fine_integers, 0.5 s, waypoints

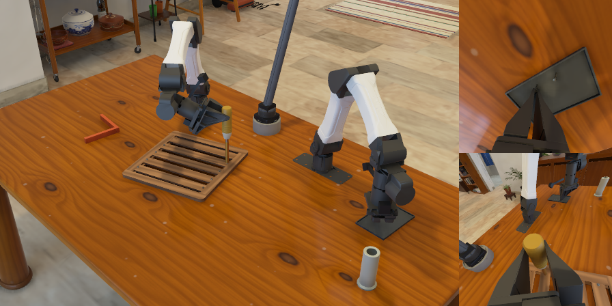R 266 76 192, -51 76 -41, 82 57 3, 31. L 170 571 15, 0 0 -100, -69 73 0, 6. Camera 1321 1198 1026, -58 -61 -54, -72 69 -2
26649,7650,19172,-9386,-18302,-6401,3116,17036,57092,1501,11614,-29162,-10,578

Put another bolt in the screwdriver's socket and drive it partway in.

26942,7749,19179,-9457,-18176,-6262,2116,17034,57096,1501,11621,-29165,-8,0
